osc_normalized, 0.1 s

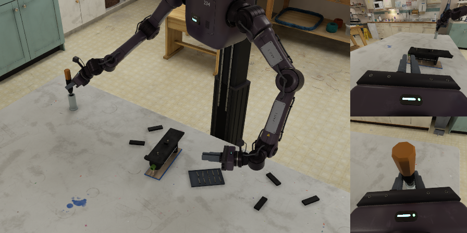R 596 -482 149, 47 -60 -64, -79 -61 0, 28. L 414 367 168, 63 -77 -10, -77 -63 -10, 10. Base. Camera 1302 1258 1332, -50 -62 -61, -78 62 1

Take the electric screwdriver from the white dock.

[0.000, 0.000, 0.108, 0.000, 0.000, 0.000, 1.00, 0.000, 0.000, 0.000, 0.000, 0.000, 0.000, 0.82, 0.000, 0.000, 0.000]
